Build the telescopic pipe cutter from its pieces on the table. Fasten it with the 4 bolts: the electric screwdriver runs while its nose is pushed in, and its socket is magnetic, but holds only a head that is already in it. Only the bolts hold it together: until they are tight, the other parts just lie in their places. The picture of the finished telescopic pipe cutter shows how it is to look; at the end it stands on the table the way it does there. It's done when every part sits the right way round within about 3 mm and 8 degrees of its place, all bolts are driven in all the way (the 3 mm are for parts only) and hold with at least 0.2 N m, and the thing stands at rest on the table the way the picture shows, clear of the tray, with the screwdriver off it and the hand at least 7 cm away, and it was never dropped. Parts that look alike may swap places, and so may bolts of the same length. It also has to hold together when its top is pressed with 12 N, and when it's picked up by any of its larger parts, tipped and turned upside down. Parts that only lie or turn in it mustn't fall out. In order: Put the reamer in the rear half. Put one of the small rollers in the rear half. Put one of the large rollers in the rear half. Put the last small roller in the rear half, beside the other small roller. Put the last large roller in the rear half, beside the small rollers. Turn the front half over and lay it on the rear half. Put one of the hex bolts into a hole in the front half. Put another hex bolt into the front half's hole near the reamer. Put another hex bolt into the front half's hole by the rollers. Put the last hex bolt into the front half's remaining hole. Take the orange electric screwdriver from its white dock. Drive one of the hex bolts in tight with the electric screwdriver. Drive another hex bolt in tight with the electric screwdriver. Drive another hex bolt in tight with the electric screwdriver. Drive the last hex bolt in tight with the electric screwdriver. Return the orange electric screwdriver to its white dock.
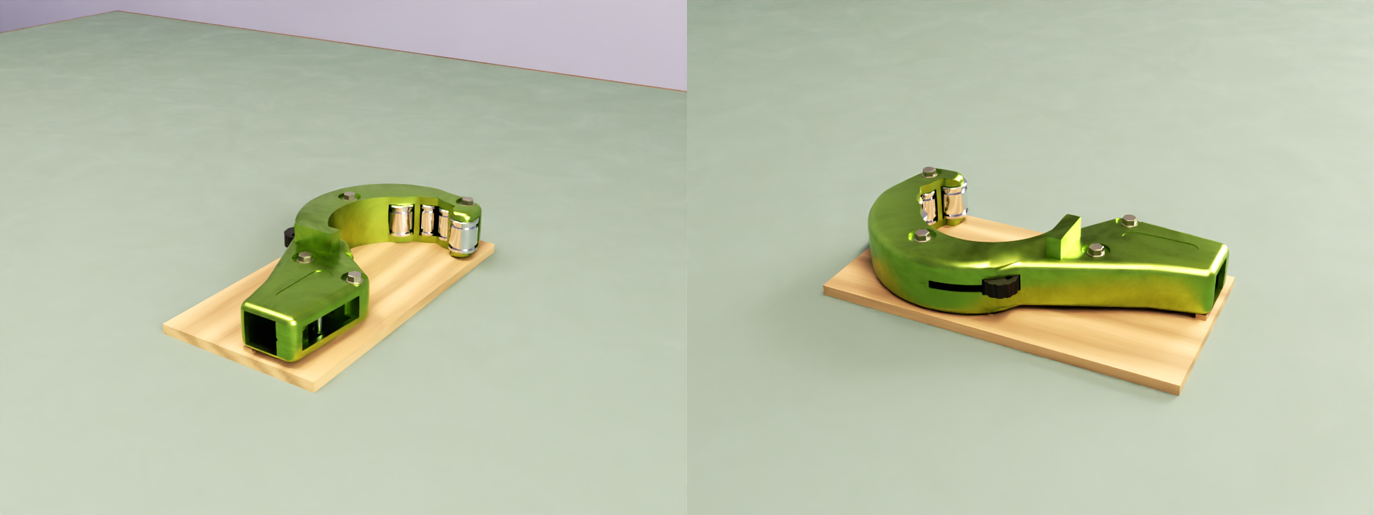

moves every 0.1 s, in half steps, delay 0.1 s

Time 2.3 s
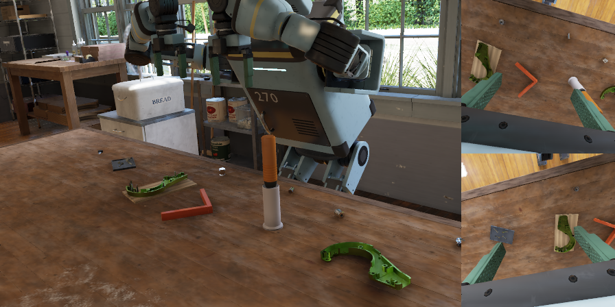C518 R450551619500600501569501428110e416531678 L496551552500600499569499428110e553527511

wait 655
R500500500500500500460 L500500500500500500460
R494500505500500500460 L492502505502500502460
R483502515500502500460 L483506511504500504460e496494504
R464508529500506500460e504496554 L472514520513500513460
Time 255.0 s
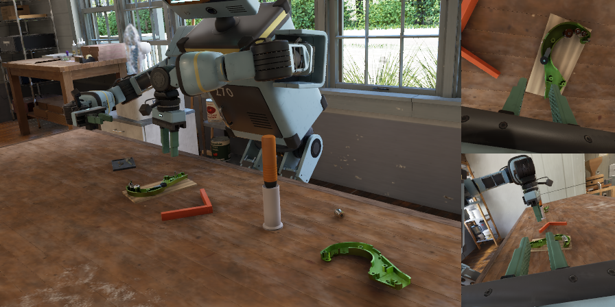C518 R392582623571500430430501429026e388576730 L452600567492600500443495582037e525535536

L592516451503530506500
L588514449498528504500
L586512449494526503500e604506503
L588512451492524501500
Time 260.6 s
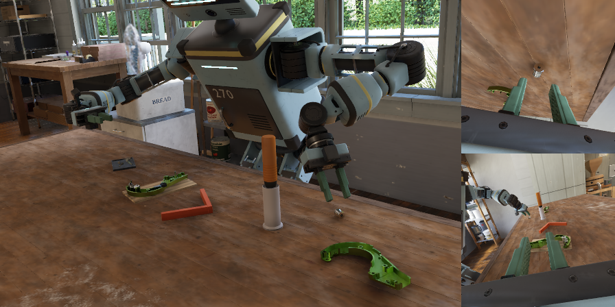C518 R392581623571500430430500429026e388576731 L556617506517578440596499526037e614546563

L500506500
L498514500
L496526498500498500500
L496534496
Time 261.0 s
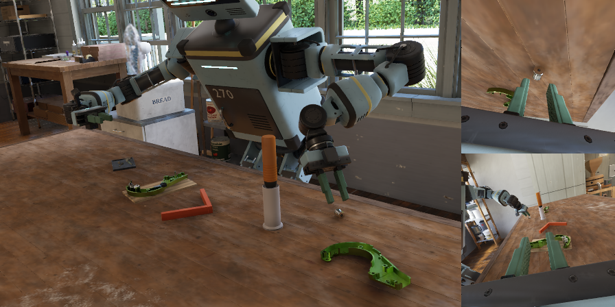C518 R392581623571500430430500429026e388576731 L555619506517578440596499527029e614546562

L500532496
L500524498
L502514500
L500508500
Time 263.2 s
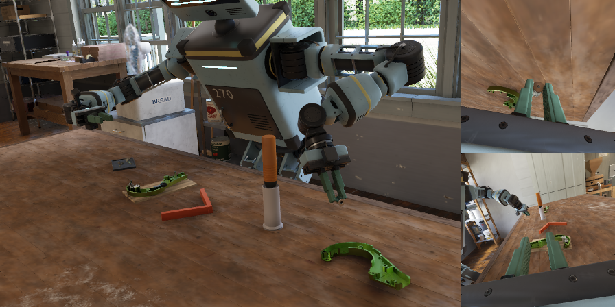C518 R392581623571500430430500429026e388576731 L555617505518578440596499527017e613545561

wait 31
L496496502
L489490507
L473484514500498502500
L452478524498494506500
L431476532495488512500
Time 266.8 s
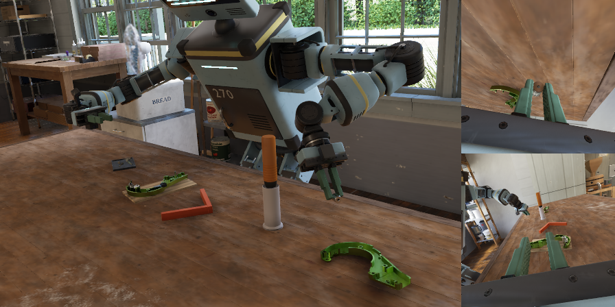C518 R392581623571500430430500429026e388576731 L552615507517578440596500528017e612546560

L419474539494480522500
L412476543492472529500
L410480543491466537500
L408484543491462541500e424508448
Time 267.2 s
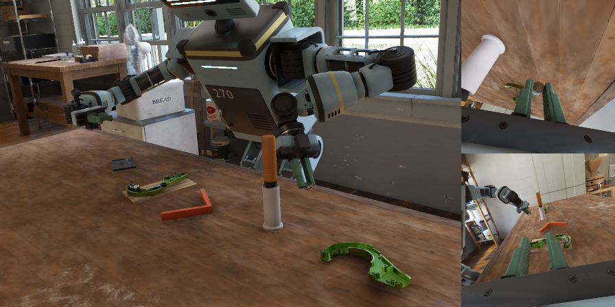C518 R392581623571500430430500429026e388576731 L535609515514578438590516541017e602548550

L413484539490460543500
L413486539492460546500e415508455
L415490539492462546500
L412488541492462546500
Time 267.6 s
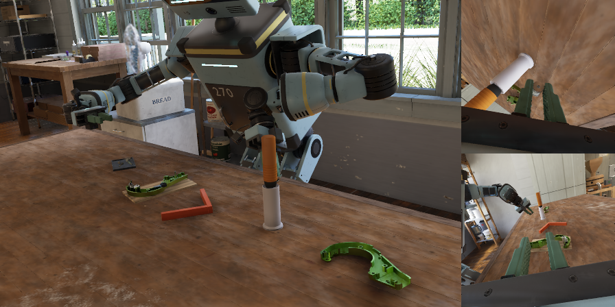C518 R392581622571500430430501429026e388576731 L516606524507577436564546562017e585550539

L410494543494460546500
L412498543496460546500
L414496545496462546500e397514486
L416496545498464546500e394492491
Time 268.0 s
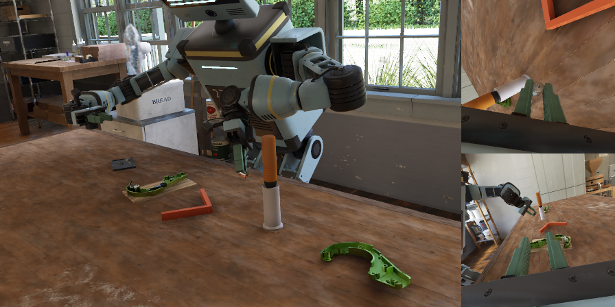C518 R392581623571500430430501429026e388576731 L496604533500575433524565572017e563555533

L416498543498464546500e394482497
L414500541500464548500e393478503
L413498539500464548500e397472512
L415498539502464548500e400472520
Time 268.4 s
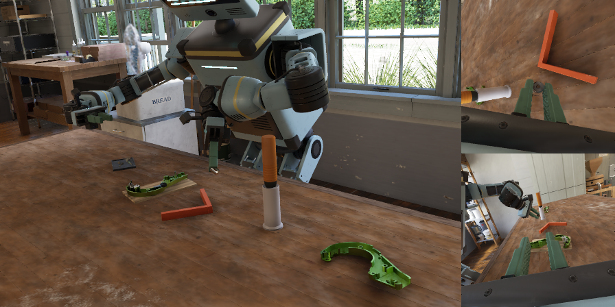C518 R392581623571500430430500429026e388577731 L477604543492572431479567572017e539552532

L415502539502464548500e402472526
L416508541504464548500e403476532
L414504543504466548500e409474539
L416506543504466548500e412476545
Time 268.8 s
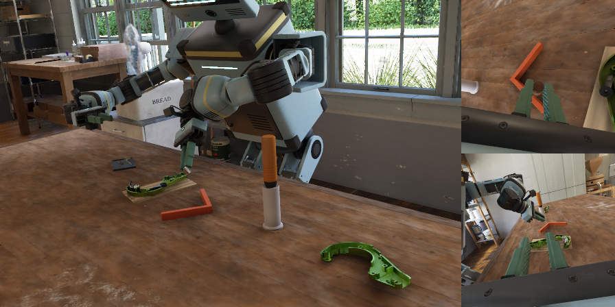C518 R392581623571500430430501429026e388577731 L458605551486569429439551561017e517546538

L418508545506468551500e416474551
L416508547506470549500e421490554
L408504547507472543500e425502558
L406508546507478535500e429508564
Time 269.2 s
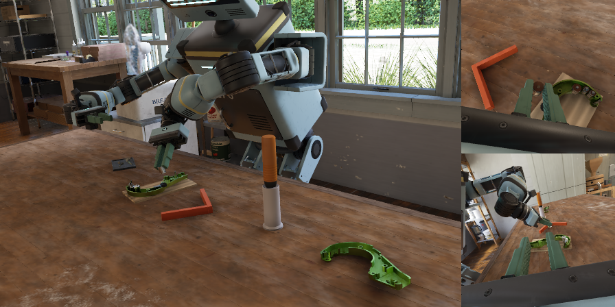C518 R392581623571500430430501429026e388577731 L440606561479564426412521543017e498542549

L408512545506484527500
L425518536503490518500
L452526524
L473524512
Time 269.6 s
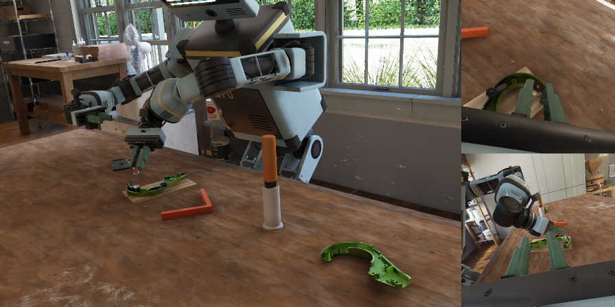C518 R392581623571500430430501429026e388576731 L420609571476562426405500531017e484546562

L490518505
L498510500
hold
hold
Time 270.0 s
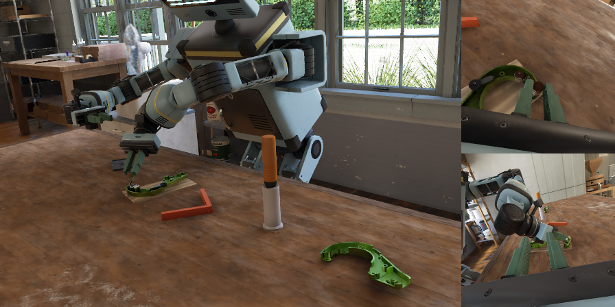C518 R392581623571500430430500429026e388576731 L416613572475562425405499531017e482550565

hold
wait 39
L500502500502500502500
L500506500
L502508500502500500500
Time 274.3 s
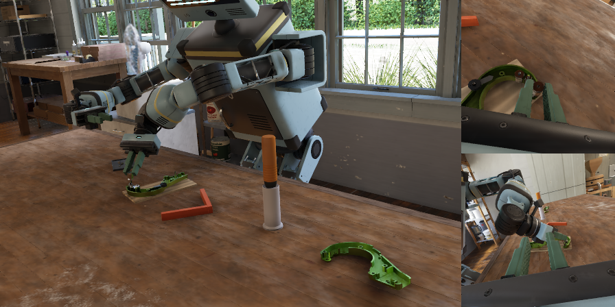C518 R392581623571500430430500429026e388576731 L417614572474562426405498531017e482550565

L502506500
L500506500
hold
L500506500
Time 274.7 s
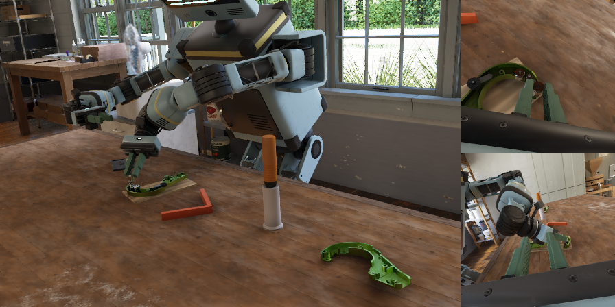C518 R392581623571500430430500429026e388576731 L417615572474562426405498531017e483551565

L500510500
L502514500e498500504
L500510500
L500510500
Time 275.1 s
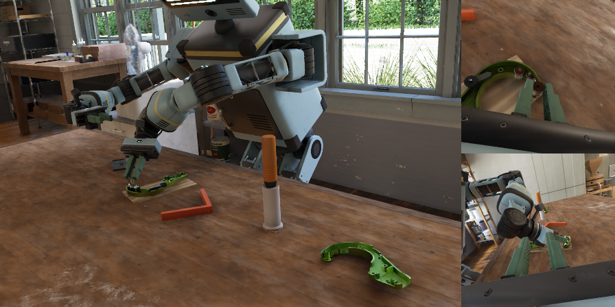C518 R392581623571500430430500429026e388576731 L417617572474562426405498532017e482551565

L500510500
L500510498
L500512500
L500512500
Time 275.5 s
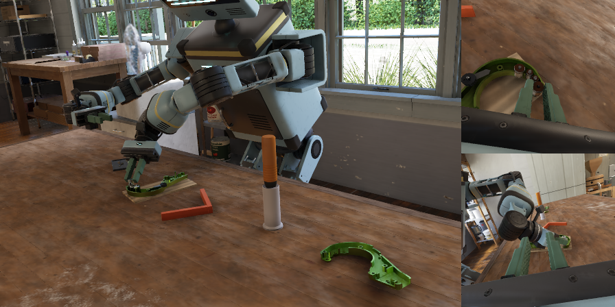C518 R392581623571500430430500429026e388576731 L416619572474563426405498531017e482552566

L500510500
L500508500
hold
hold
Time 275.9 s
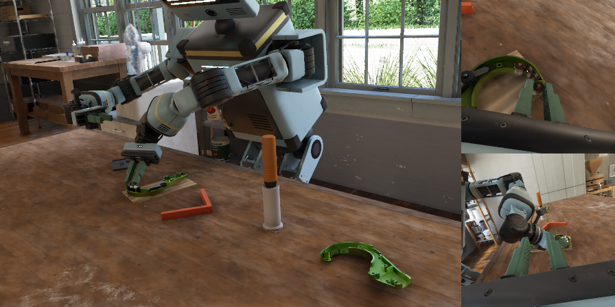C518 R392581623571500430430500429026e388576731 L416621572474562426405498531017e482554566

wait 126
L500504500500500500515
L500504500500500500505
hold
L500496500
